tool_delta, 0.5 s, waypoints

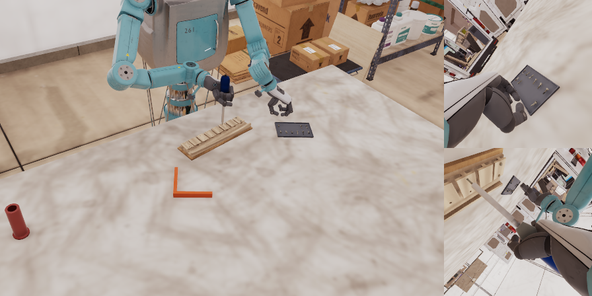R 76 889 1338, 27 6 -96, 96 3 27, 0, tips 37 63 103, 19 34 73, 6 33 72. L 299 1017 1449, 0 100 0, -100 0 5, 0, tips 17 -36 106, 18 -58 108, 6 -43 74. Base. Camera 1060, 4 64 77, 100 -6 0

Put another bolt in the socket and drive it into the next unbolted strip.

R499500500500501500500t498502499i502513483m499511484 L499501499t500499500i500500500m500500500 B500500500
